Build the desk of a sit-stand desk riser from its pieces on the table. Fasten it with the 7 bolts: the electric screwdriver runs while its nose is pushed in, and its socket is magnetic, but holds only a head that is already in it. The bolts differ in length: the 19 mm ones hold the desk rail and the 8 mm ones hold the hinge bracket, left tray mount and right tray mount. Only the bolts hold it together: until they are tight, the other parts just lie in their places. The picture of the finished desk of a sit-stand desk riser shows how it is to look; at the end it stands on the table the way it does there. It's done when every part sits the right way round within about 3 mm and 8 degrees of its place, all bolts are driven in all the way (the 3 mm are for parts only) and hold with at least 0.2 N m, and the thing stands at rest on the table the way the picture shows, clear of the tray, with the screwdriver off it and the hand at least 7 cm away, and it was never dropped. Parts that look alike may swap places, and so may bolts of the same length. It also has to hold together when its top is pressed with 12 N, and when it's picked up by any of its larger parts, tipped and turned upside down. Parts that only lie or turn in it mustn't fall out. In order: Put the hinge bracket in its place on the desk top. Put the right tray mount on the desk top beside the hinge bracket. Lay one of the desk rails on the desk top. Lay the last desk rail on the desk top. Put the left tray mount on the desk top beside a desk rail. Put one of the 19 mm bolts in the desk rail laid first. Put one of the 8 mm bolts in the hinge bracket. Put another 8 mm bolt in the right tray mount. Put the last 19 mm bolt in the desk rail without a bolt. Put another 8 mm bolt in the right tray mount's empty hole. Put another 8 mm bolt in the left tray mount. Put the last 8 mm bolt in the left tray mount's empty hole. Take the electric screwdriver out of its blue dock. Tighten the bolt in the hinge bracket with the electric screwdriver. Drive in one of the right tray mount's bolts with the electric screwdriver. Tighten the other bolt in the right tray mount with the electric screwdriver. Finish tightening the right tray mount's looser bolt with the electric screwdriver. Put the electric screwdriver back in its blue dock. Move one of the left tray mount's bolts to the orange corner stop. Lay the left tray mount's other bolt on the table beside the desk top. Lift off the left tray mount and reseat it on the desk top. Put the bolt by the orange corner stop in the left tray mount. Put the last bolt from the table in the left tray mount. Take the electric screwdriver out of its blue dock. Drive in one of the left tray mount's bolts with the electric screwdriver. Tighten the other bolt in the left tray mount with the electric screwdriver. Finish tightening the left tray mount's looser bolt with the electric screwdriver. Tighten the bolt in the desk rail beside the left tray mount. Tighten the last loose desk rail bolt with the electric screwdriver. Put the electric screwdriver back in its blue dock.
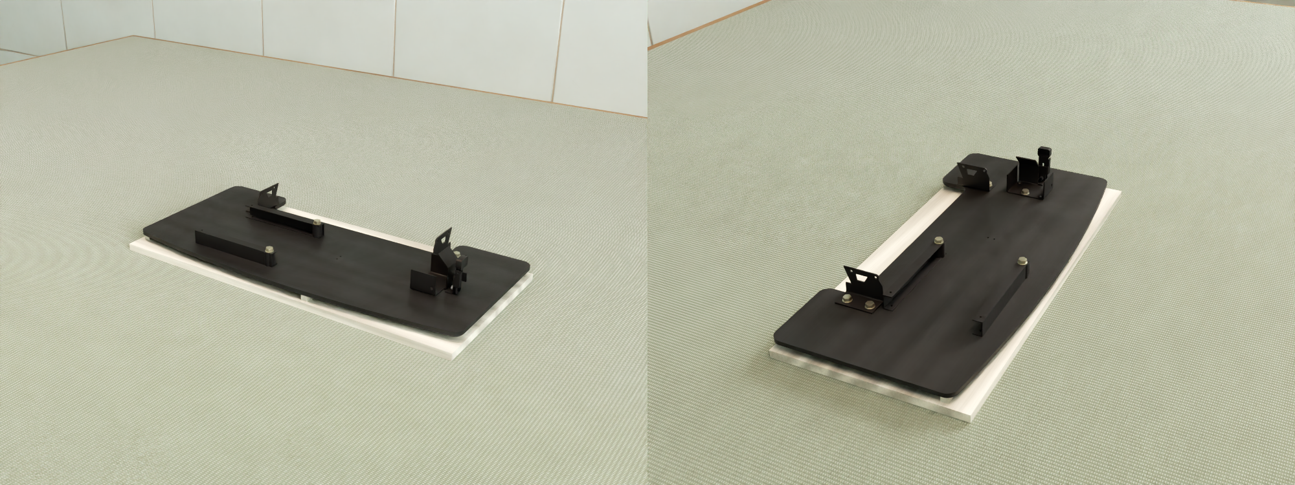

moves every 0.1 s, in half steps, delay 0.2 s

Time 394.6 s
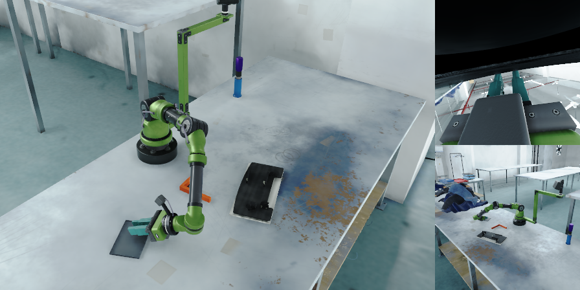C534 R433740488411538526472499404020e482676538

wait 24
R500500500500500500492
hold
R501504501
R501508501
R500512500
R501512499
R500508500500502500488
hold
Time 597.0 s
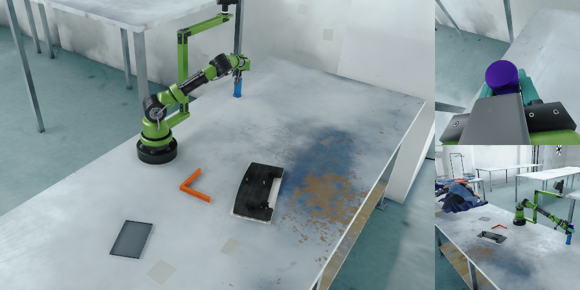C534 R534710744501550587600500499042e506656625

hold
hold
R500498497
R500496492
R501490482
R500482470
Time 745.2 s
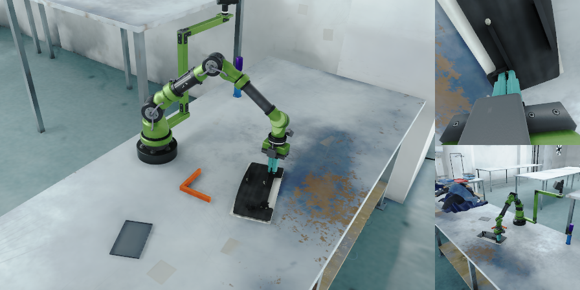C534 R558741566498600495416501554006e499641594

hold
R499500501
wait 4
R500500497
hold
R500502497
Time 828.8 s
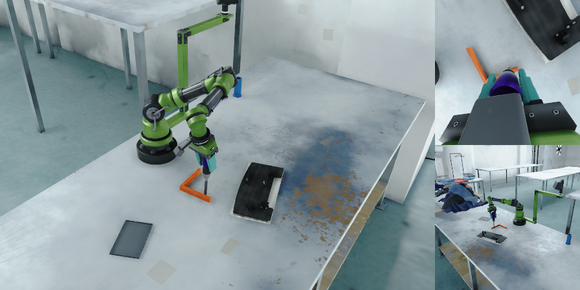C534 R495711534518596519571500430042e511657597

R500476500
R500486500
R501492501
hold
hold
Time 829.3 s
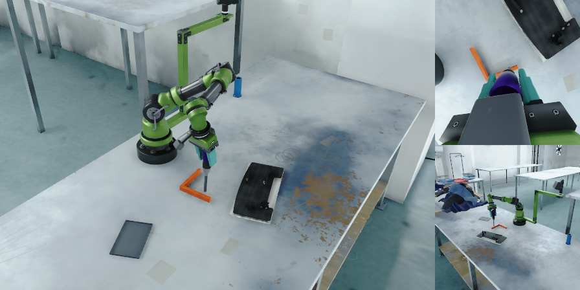C534 R495705535518597518571500430042e509653598

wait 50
R500494500
R503478500501496501500
R507456504501490501500
R515442511504474504500
R529438516507448507500
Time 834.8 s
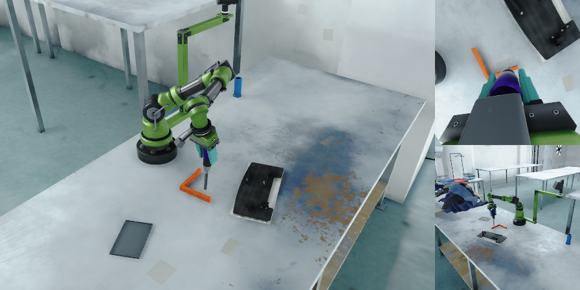C534 R495702535517597519573501431041e508651598

R539448520509426508500
R540464521510410507500
R542478520513402504500
R543484518514404502500
R545490517514406499500
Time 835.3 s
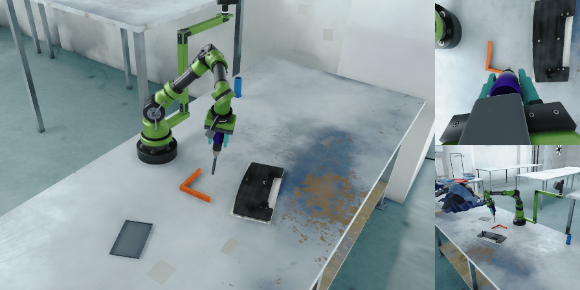C534 R504689540493595530599511489041e496637599

R546494515514406497500
R547494514513406495500
R549496515514404494500
R550498516512404492500
R554500518512404492500
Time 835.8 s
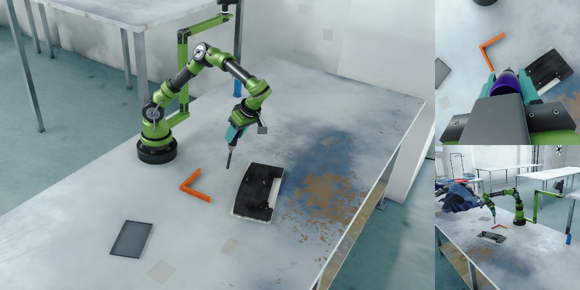C534 R517687544468592523568505573041e492633595

R559498519512404492500
R562498519510406493500
R565500521508406491500
R565502524508404491500
R566504528505404491500
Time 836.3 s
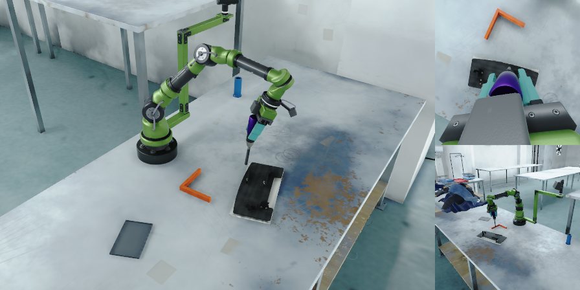C534 R533687549463593499482494598041e493634596

R573506532501404490500
R578514534498410490500
R576524535497424492500
R562534530498444493500
R540540518498468496500
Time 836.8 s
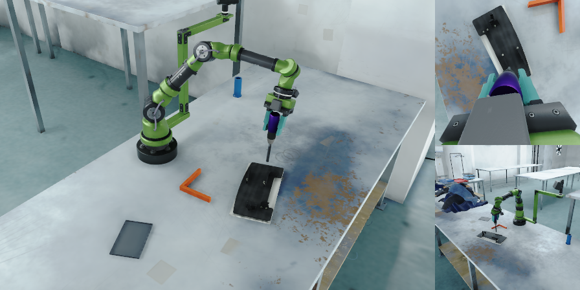C534 R553690557483595475412496547041e492633602

R522536509499484499500
R509526505
R503512500
hold
R499498499
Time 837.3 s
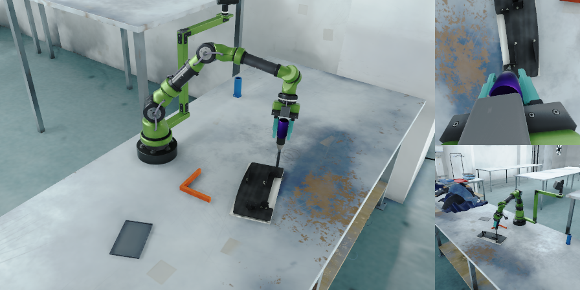C534 R561699561491595471403499525041e494635604

hold
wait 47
R500500500
R500502500
R500506500
R499514499
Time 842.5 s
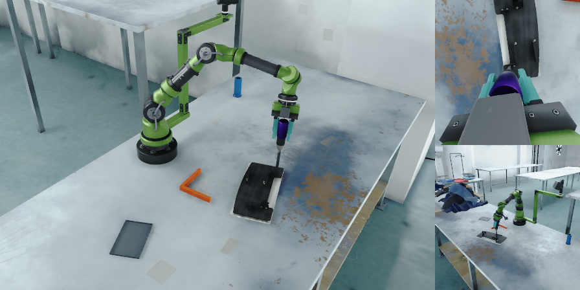C534 R561699561491595471403499526041e494635604

R499520499
R500526500
R499528501
R499520501
R500510500
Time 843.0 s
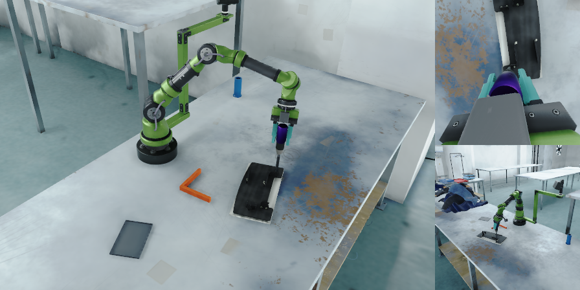C534 R561705561491595471403499526041e495635604

R500504500
R500502500
R500502500
hold
R500500500
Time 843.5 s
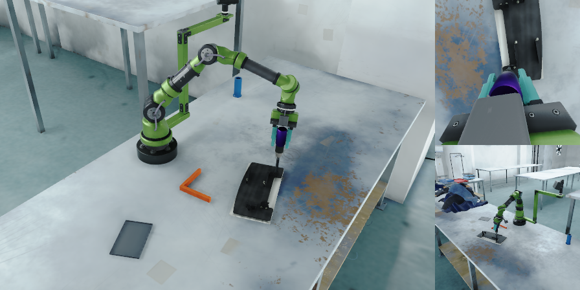C534 R561708561491595471403499526041e495636604

hold
hold
R501500501
hold
hold
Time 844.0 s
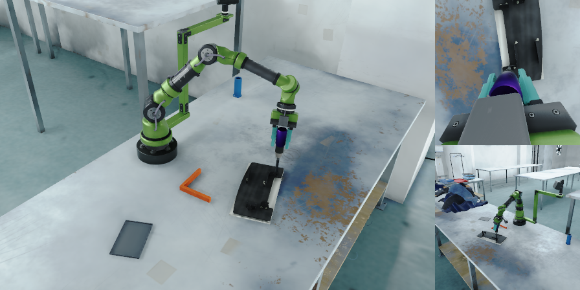C534 R561708561491595470403499526041e495636604

R500498503
hold
R501500501
hold
R500500500
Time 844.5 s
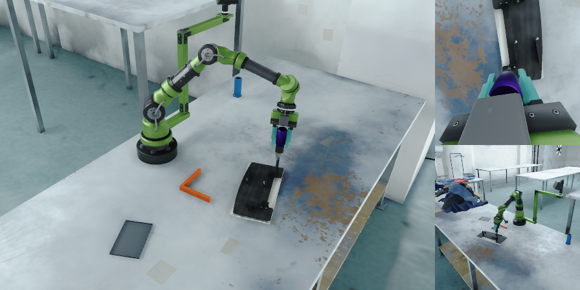C534 R561708561491595471403499526041e495636604

hold
R500500500
hold
hold
hold
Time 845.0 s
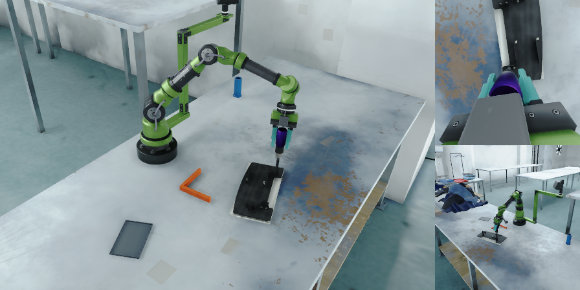C534 R561708561491595471403499526041e495636604

hold
hold
hold
hold
hold
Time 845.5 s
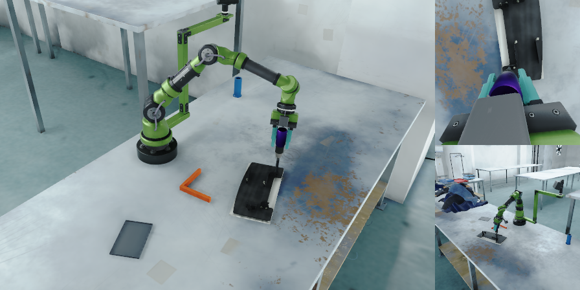C534 R561708561491595471403499526041e495636604

hold
hold
hold
hold
hold
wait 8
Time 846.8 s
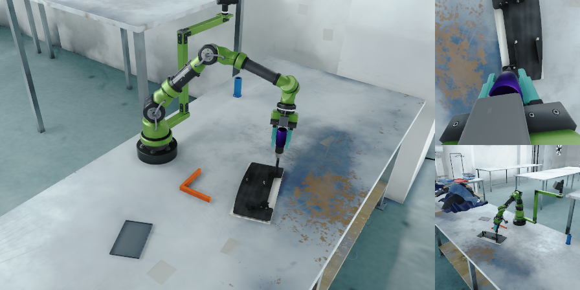C534 R561708561491595471403499526041e495636604

hold
hold
hold
hold
hold
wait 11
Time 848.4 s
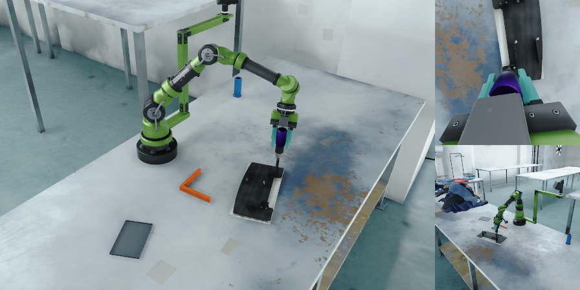C534 R561708561491595471403499526041e495636604

hold
hold
hold
hold
hold
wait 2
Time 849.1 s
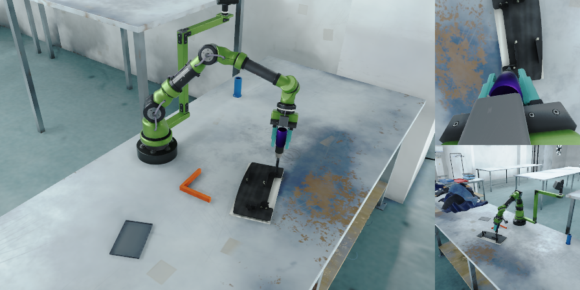C534 R561708561491595471403499526041e495636604

hold
hold
hold
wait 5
R500502500
R500506500
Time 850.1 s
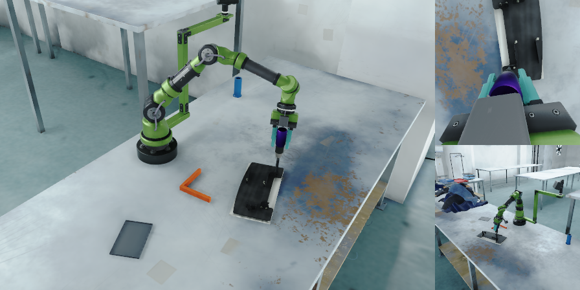C534 R561708561491595471403499526041e495636604

R500510500
R500510500
R500510500
hold
hold
hold
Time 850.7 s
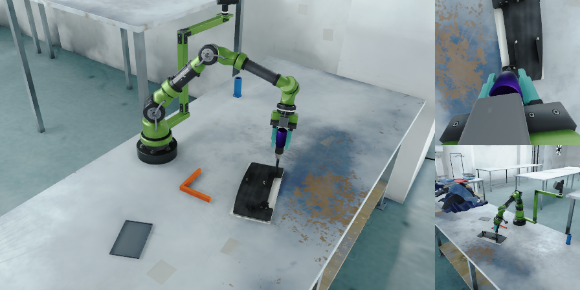C534 R561709561491595471403499526041e496636604

hold
hold
hold
hold
hold
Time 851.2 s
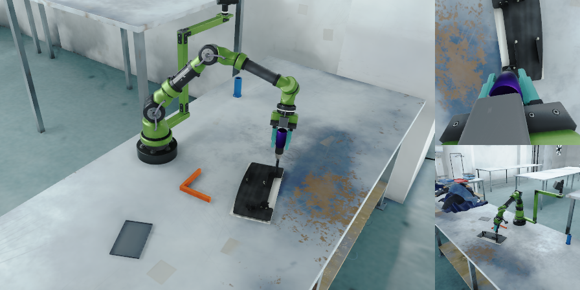C534 R561709561491595471403499526041e496636604

hold
hold
hold
hold
hold
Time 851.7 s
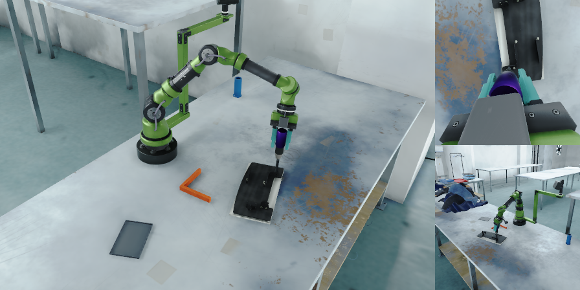C534 R561709561491595471403499526041e496636604

hold
hold
R500500500
R500496500
hold
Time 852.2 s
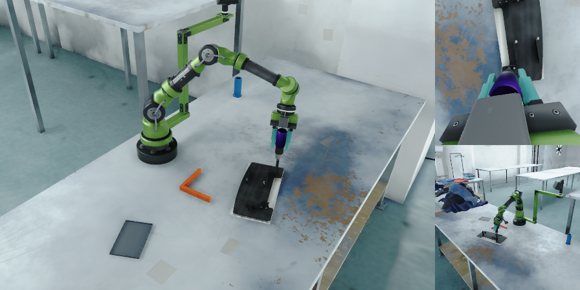C534 R561709561491595471403499526041e496636604

hold
hold
hold
hold
hold
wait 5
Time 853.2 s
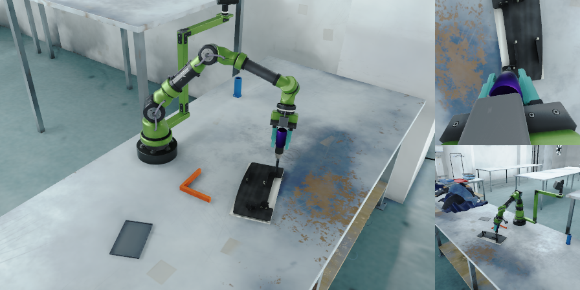C534 R561709561491595471403499526041e495636604

hold
hold
hold
hold
hold
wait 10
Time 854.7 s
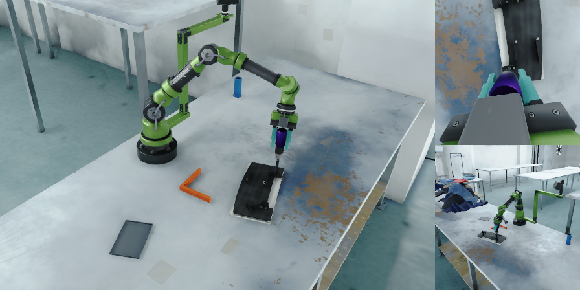C534 R561709561491595471403499526041e495636604

hold
hold
hold
hold
hold
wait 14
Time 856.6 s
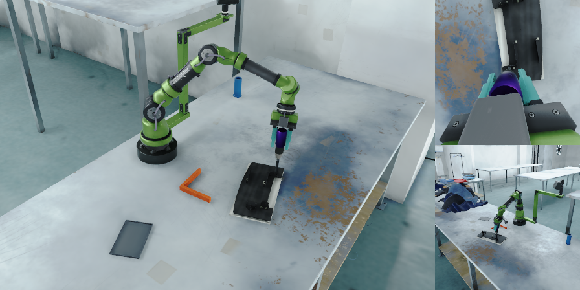C534 R561709561491595471403499526041e495636604

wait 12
R501502501
R505502507493498502500
R508502515486498503500
R507504522480500504500
R508504527476500505500
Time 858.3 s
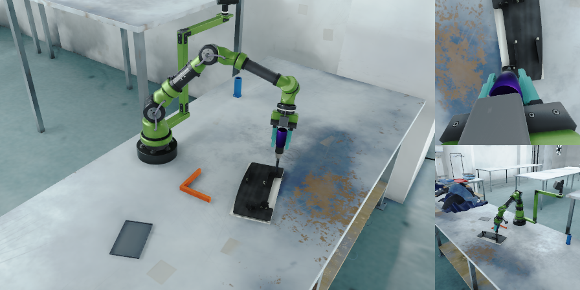C534 R562709562490594469403498525041e496637605

R510506531475500507500
R510508528475500507500
R510508528475500507500
R508508527476500505500
R507508522480500504500
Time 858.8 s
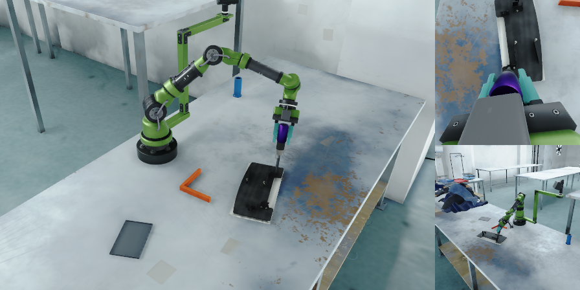C534 R564709569484584448403497526041e499642616

R506506517485500502500
R505498510492500503500
R501488501
R497478494504500498500
R493474490510500495500
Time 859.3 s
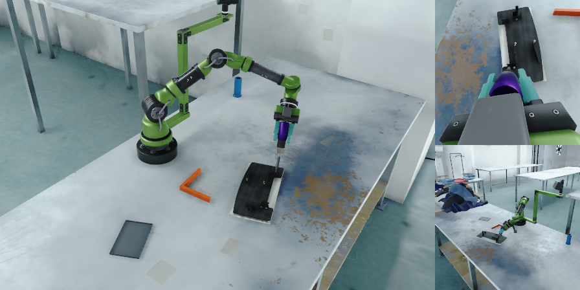C534 R565711575480573435404497526041e503649623

R486472479521500492500
R480470468531500490500
R477472466534500490500
R479478467534500490500
R480482468531500490500
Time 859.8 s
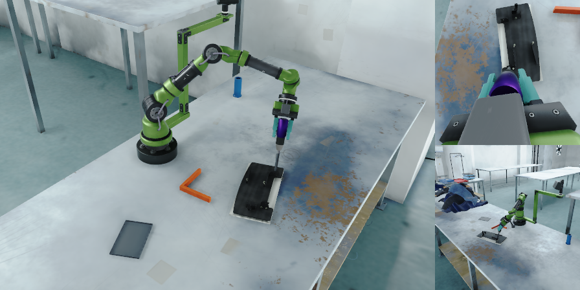C534 R562704570484583447403498526041e497640616

R482484472524500492500
R487488485515500495500
R491492495507500498500
R497494500
hold
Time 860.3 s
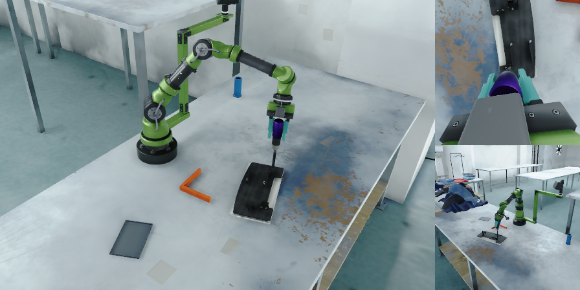C534 R557700562491595470403499526041e490632606

hold
hold
R500498500
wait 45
R500502500
R500508500
R500518500
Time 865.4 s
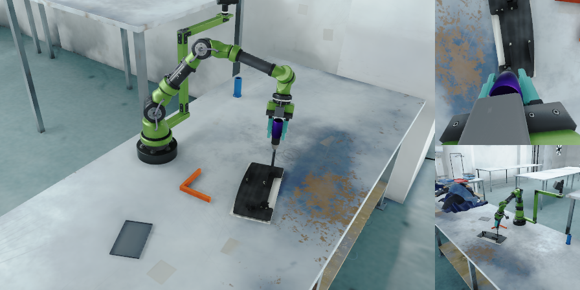C534 R557700562492595471403499526041e490631605

R500530500
R499532501
R500522503
R501510501
R500504500
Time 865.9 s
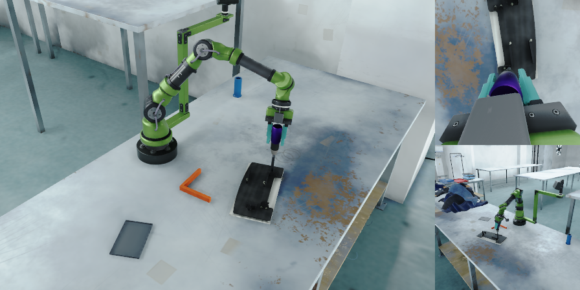C534 R557706562491595471403499526041e491632606

R500502500
R500502500
hold
R499500499
hold
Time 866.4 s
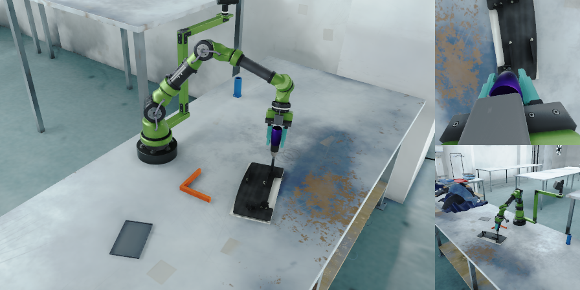C534 R557708563492595471403499525041e491633606

R499502499
hold
hold
R499502499
hold
